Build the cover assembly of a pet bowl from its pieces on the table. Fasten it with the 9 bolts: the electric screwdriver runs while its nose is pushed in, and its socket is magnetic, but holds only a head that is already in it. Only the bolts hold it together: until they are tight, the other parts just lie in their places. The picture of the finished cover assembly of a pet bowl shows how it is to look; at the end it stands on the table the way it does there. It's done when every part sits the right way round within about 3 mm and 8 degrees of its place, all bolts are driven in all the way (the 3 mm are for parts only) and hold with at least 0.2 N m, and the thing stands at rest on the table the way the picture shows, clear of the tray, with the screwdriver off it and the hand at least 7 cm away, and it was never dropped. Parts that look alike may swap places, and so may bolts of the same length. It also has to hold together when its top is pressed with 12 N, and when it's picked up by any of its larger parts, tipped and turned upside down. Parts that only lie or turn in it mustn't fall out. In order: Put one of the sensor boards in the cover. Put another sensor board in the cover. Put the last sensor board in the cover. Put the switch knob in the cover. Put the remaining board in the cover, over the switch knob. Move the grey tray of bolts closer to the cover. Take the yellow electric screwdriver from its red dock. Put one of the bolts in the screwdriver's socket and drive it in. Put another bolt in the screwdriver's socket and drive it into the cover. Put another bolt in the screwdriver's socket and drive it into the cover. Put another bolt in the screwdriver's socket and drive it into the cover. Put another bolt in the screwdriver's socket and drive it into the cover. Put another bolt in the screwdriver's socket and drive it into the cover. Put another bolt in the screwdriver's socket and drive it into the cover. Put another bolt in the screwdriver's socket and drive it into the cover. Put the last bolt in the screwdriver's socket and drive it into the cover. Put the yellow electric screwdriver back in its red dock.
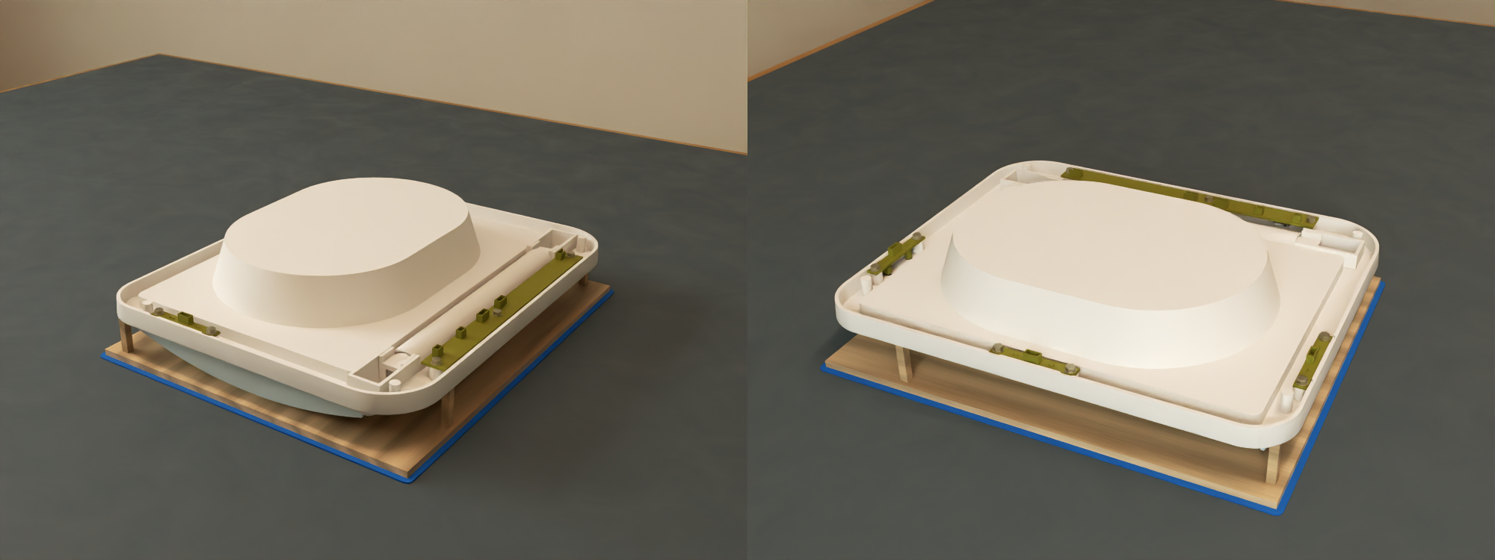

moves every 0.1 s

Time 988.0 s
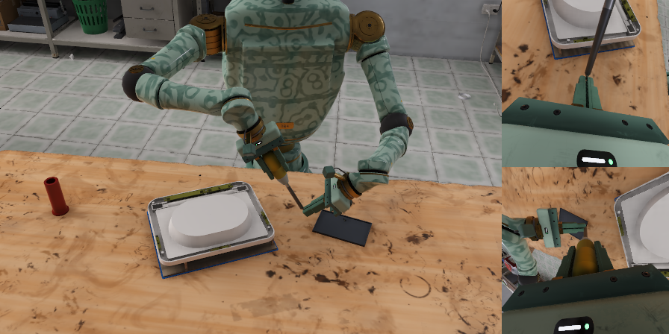C537 R522683490549587494414548485033e431638527 L540715488428569508512501599002e611685548

R501500500
R502501500
R502502501
R502502501
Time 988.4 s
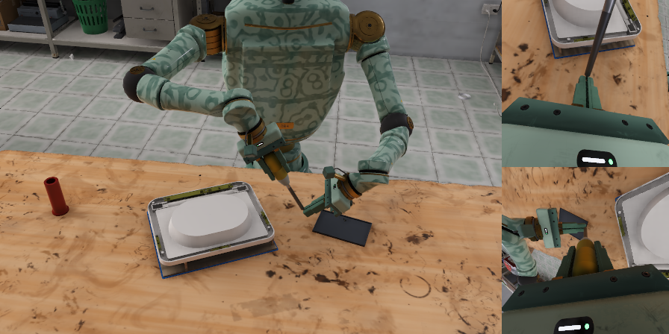C537 R523684490549587494414548485033e431639527 L540716488428569508511501599002e611685548

R502503501
R502503501
R502503501
R502503501
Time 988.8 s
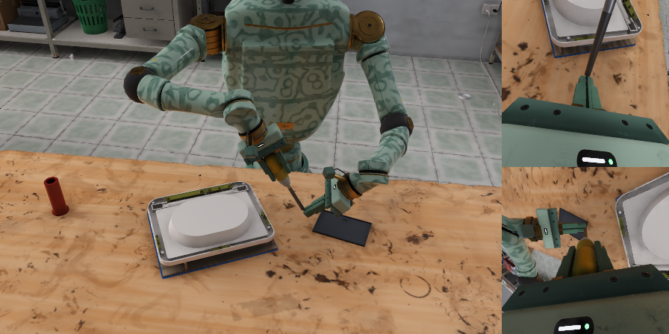C537 R523685490549587494414548485033e431639527 L540716488429569508511500599002e611685548

R502503501
hold
hold
R501502500
